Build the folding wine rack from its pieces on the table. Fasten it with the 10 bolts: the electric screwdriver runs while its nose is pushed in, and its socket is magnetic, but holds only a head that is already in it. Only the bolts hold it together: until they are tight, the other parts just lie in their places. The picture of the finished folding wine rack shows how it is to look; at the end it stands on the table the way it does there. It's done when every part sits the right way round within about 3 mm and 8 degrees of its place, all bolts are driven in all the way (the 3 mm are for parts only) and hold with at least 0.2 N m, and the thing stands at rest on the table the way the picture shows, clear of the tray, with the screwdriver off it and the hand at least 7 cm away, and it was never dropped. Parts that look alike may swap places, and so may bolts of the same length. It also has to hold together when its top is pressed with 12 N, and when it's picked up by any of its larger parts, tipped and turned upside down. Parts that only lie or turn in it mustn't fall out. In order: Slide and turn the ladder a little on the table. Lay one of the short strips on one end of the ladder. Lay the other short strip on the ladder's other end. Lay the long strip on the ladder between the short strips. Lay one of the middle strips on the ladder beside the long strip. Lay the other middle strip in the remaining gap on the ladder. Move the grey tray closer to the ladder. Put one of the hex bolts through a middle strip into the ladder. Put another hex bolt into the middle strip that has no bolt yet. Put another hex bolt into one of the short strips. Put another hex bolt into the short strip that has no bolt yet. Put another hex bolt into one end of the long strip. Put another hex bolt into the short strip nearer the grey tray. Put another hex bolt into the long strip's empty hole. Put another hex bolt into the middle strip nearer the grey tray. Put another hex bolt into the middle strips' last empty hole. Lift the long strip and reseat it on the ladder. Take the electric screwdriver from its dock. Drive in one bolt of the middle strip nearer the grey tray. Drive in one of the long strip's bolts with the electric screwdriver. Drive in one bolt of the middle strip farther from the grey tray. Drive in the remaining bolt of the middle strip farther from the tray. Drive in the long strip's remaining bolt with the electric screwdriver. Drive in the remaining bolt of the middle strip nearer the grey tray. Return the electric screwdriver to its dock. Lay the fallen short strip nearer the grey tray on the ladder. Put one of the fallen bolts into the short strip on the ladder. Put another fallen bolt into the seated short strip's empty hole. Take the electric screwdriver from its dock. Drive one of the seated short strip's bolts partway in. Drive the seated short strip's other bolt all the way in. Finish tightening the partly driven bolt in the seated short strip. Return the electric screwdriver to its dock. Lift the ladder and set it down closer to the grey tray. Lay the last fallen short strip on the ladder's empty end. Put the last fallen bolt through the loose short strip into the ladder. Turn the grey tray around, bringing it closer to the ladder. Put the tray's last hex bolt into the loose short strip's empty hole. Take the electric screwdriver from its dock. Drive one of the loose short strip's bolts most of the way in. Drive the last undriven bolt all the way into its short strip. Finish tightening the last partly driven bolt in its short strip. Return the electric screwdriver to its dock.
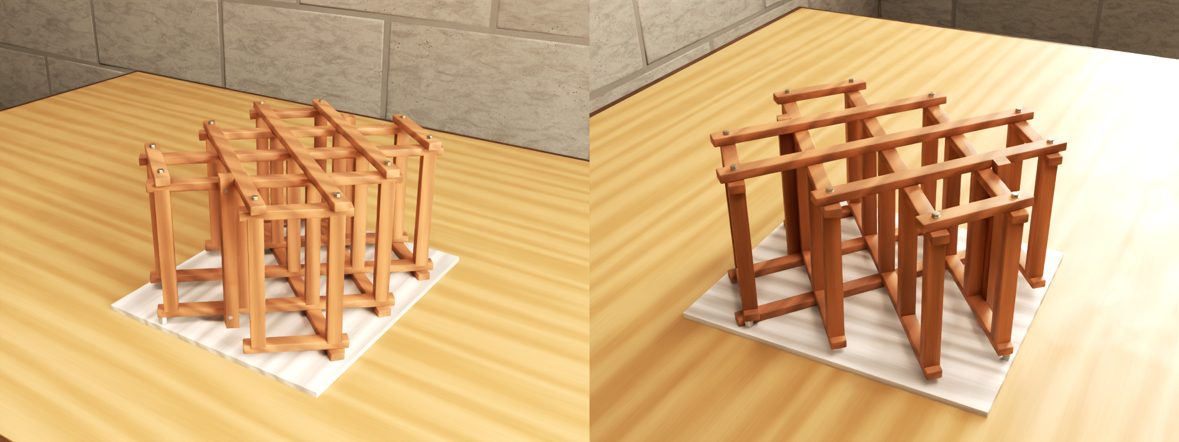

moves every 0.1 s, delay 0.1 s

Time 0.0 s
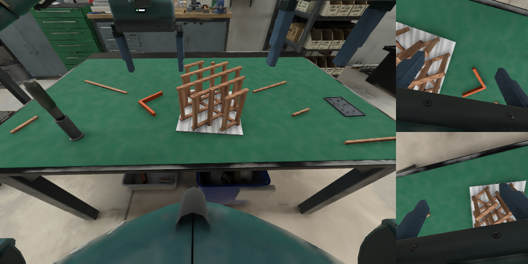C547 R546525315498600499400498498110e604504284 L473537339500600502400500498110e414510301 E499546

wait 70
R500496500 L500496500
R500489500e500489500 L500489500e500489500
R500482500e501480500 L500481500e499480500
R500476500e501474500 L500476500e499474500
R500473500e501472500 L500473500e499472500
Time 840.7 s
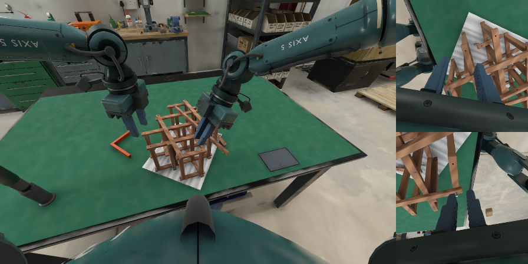C545 R500579321461589476548498413016e577497296 L459573327502600500526499597040e393505287 E500545

R553494500505499491500e542508483 L553505508501519500500
R555494501505500490500e540508481 L553505508501519499500
R554494501505500490500e537508479 L553504508500519499500
R553494500505499490500e535510478 L552504508500520500500
R554494500505499491500e535513477 L551505508500523500500
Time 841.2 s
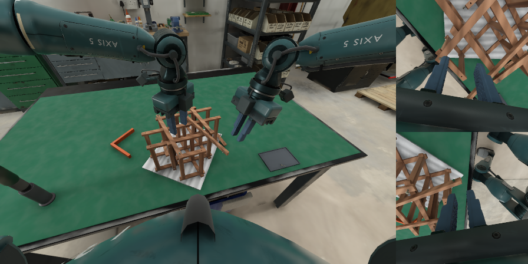C545 R528576321477596485549498413016e598501286 L487575330502600500558499582040e416506301 E500545

R554493500505499491500e533514476 L550506507500526499500
R554492500505499490500 L543508506501520499500
R553492500505499490500e526514475 L532510505501509500500
R551493500505500491500 L520510504
R547495500504500492500 L509508503
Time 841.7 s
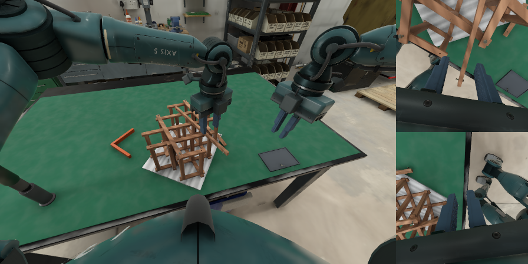C545 R556572321493600494549499413016e615508272 L509580333501600499580500560040e438511307 E500545

R534496500503499493500 L502505501
R520498500501499495500
R510499500
R504500500500500499500
hold
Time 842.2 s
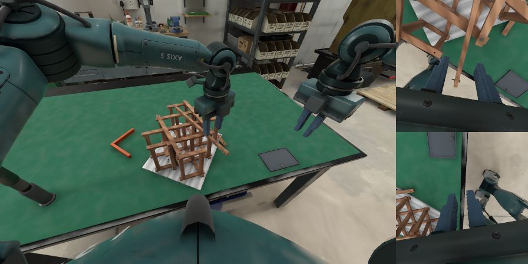C545 R569571321501600498550498413016e621512265 L510582334501600500580499560040e441513308 E500545

R499500500
hold
hold
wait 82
L500501500500500500488
L500504500
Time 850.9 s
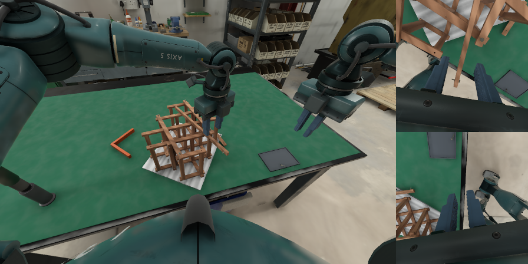C545 R569571321501600498550497413016e621512265 L510582334501600500580499560040e441513308 E500545

L501509500
L502516500500499499500
L502520500
L502520500
L502518500
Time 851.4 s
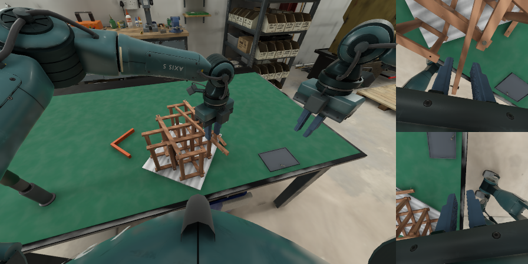C545 R569571321501600498550497413016e621512265 L510588334502600499579499561028e441516309 E500545

L501515500
L500511500
L500507500
L500504500
hold
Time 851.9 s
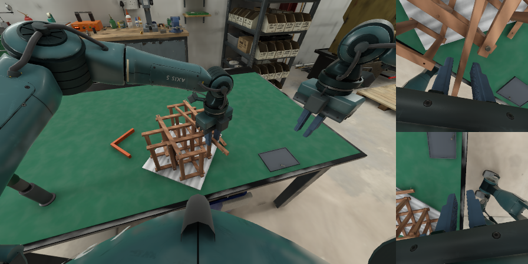C545 R569571321501600498550497413016e621512265 L511595334502600500579498561028e442519310 E500545

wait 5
L499500500500500500472
hold
L500500500
hold
hold
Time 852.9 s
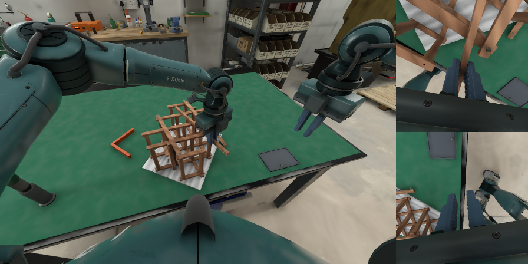C545 R569571321501600498550497413016e621512265 L511595334502600500580498561008e442520310 E500545

hold
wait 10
L500499500
L500496500
L500492500
L499488500
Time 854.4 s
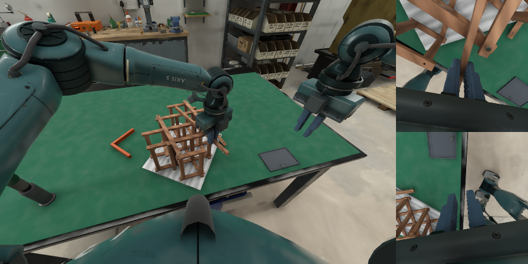C545 R569571321501600498550497413016e621512265 L511594334502600500579498561008e442519310 E500545

L499485500
L500483500501500499500
L501481501506500493500
L501478501510500487500
L501477501512500483500
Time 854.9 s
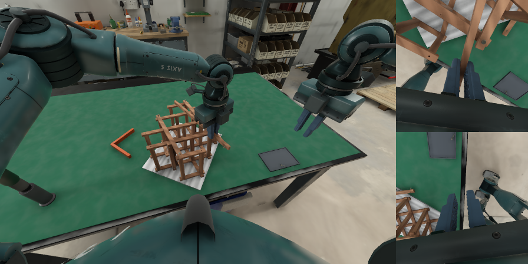C545 R569571321501600498550497413016e621512265 L511588333504600501579496561008e439515309 E500545

L502479501512500484500
L501486500508500489500
L501492500505500494500
L501497500
hold
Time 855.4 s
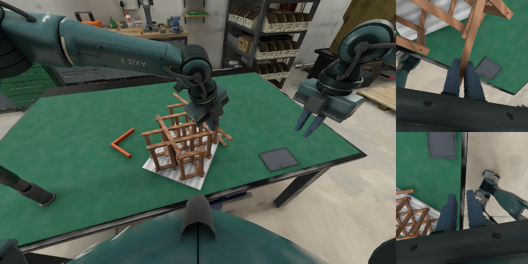C545 R569571321501600498550497413016e621512265 L511578334529594519575465557008e425510305 E500545

hold
hold
hold
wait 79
R500500500500500500534
L500497500
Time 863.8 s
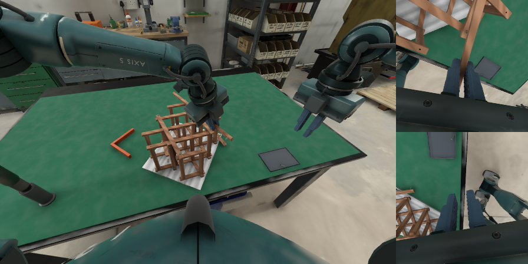C545 R569571321501600498550497413016e621512265 L511578334529594520574465557008e425510305 E500545

L500493500
L499485500
L499479499
R496498501500499502500 L500477497499501499500
R490496504499496504500 L500479493498504497500
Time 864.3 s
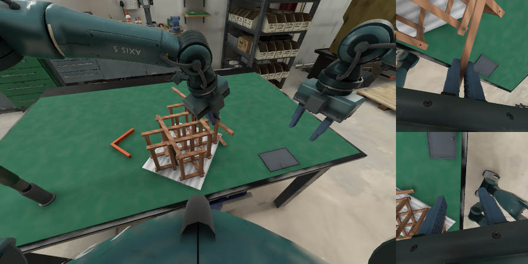C545 R569571321501600498550498413050e621512265 L511571333529594520574465557008e424508304 E500545

R480492508498492509500 L501484486493512491500
R470488512497488514500 L503488479489521485500
R461484515497484518500 L503491477488524482500
R457482517498482521500 L503491476489522481500
R456481517500483523500 L503490476490520481500
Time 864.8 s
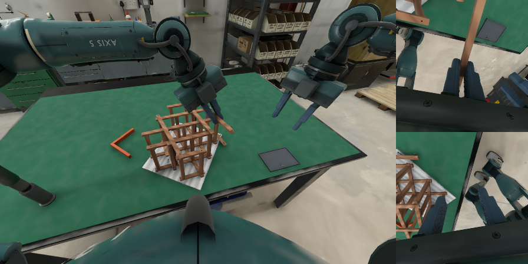C545 R555565326479597492566508425050e617511271 L512563324551586494580455540008e414516304 E500545

R456481517501483524500 L503490476491520480500
R457482516502482525500 L502490476492520479500
R459484515504483526500 L500489477492519479500
R467492511503489517500e489508515 L500489478493516480500
R476500506501496507500 L500490481494514481500
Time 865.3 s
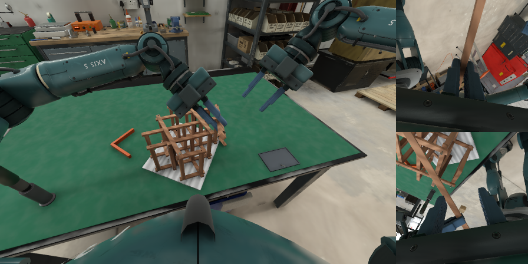C545 R533555334443581483575542449050e611516282 L512558312570559460570432521008e407535304 E500545

R485504502 L499494486496510486500
R492505501 L500496492498505492500
L501499496499502496500
hold
hold
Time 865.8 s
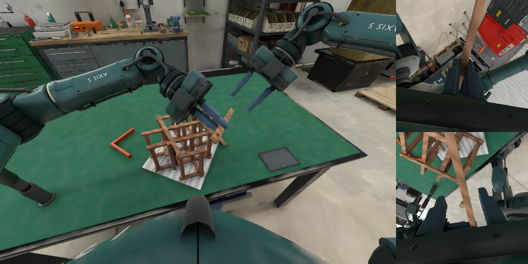C545 R527556336442579482575544450050e607516286 L512555307574544449559421517008e405545303 E500545

hold
hold
hold
hold
hold
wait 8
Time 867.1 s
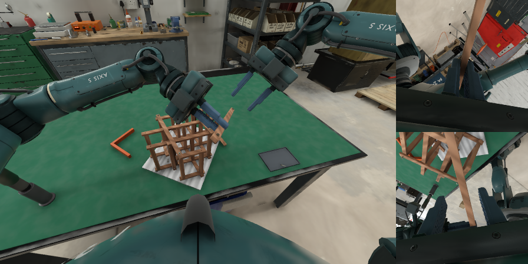C545 R527556336442579482575544450050e607516286 L512555307574544449559421517008e405545303 E500545

hold
hold
hold
hold
hold
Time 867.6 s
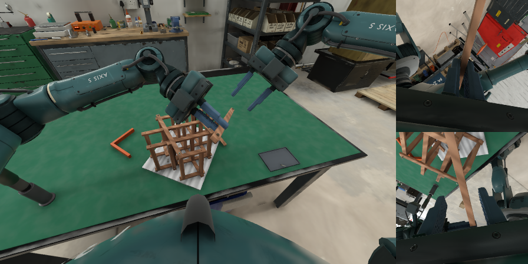C545 R527556336442579482575544450050e607516286 L512555307574544449559421517008e405545303 E500545

hold
hold
hold
hold
hold
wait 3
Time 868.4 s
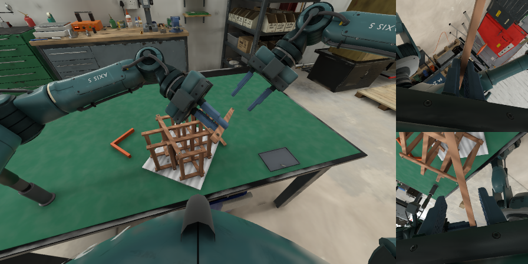C545 R527556336442579482575544450050e607516286 L512555307574544449559421517008e405545303 E500545

hold
hold
hold
hold
hold
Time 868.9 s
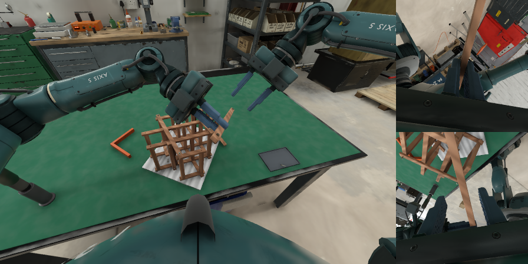C545 R527556336442579482575544450050e607516286 L512555307574544449559421517008e405545303 E500545

hold
hold
hold
hold
hold
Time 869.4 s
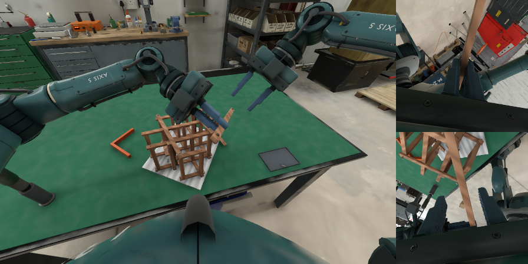C545 R527556336442579482575544450050e607516286 L512555307574544449559421517008e405545303 E500545

hold
hold
hold
hold
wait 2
R500501499500500500486
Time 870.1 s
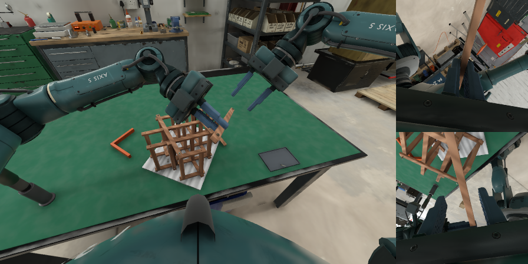C545 R527556336442579482575544450050e607516286 L512555307574544449559421517008e405545303 E500545

R498502499
R497504499
R493509499501499500500
R490514497
R488517496
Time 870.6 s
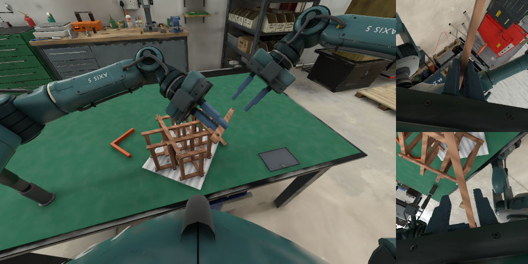C545 R526558335442579482575544451036e607517287 L512555307574544449559421517008e405545303 E500545

R487517496
R489514497501500500500
R492511498
R495507498
R497504499
